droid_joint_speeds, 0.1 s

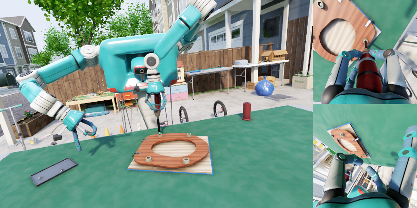R joints 39 64 -55 99 -66 57 16, 409 -226 131, -7 70 -71, -100 -10 0, 15, tips 0 -14 111, 96 0 108, 0 14 111, -96 0 109. L joints 110 26 -112 116 -84 47 -12, 316 43 170, -1 -2 -100, -43 -90 2, 27, tips 0 23 122, 17 0 122, 0 -17 122, -24 0 122. Torso joints 493. Base. Camera 1055 -23 382, -96 8 -25, 12 99 -12

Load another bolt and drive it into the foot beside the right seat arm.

[0.00, 0.00, 0.00, 0.00, 0.00, 0.00, 0.00, 0.88, 0.000, 0.000, 0.000, 0.000, 0.000, 0.000, 0.000, 0.000, 0.000, 0.000, 0.000, 0.000, -0.03, -0.01, -0.03, -0.01, -0.05, -0.02, 0.01, 0.90, 0.000, 0.000, 0.000, 0.000, 0.000, 0.000, 0.000, 0.000, 0.000, 0.000, 0.000, 0.000, 0.000, 0.000, 0.000, 0.00]
